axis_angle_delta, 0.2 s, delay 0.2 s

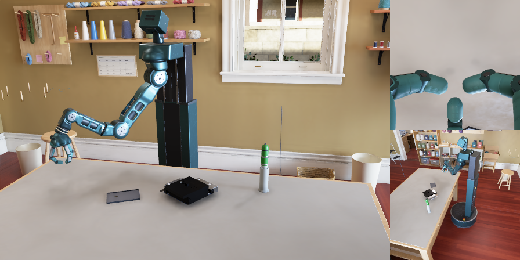R 541 -256 848, 6 18 -98, -68 73 9, 21, tips 0 -19 136, 16 9 137, -16 9 137. Base. Camera 1728 1121 1548, -84 -45 -30, -47 88 -3

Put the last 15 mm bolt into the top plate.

position: -0.2 -0.4 0.0; rotation: 0.03 -0.11 -0.99 0.3; gripper: 2.1; thumb: 0.0 0.0 0.0; index: 0.0 0.0 0.0; middle: 0.0 0.0 0.0
base: 0.0 0.0 14.3
